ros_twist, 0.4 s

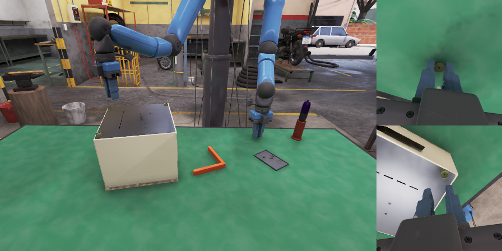R 321 -686 255, 2 1 -100, -88 -47 -2, 22. L 439 -58 22, 1 0 -100, -13 -99 0, 17. Base. Camera 1082 -666 492, -83 32 -46, 35 94 1

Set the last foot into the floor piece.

right_twist: {linear: {x: 0.029, y: 0.201, z: 0.008}, angular: {x: 0.06, y: -0.27, z: 0.29}}
right_gripper: {position: 0.022}
left_twist: {linear: {x: -0.028, y: -0.012, z: 0.055}, angular: {x: -0.19, y: 0.19, z: -0.04}}
left_gripper: {position: 0.013}
cmd_vel: {linear: {x: 0.000, y: 0.000}, angular: {z: 0.000}}
